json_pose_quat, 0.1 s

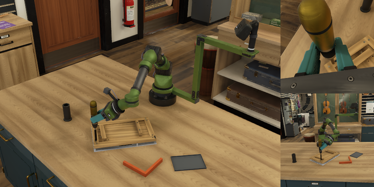R 573 86 180, 41 -71 -57, -87 -50 0, 31. Camera 1329 1145 1051, -61 -61 -50, -71 70 0
{"arm": {"position": [0.573, 0.086, 0.180], "rotation": [0.233, 0.767, -0.444, 0.401], "gripper": 0.031}}

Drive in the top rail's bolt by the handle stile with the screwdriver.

{"arm": {"position": [0.573, 0.086, 0.179], "rotation": [0.233, 0.766, -0.443, 0.402], "gripper": 0.000}}
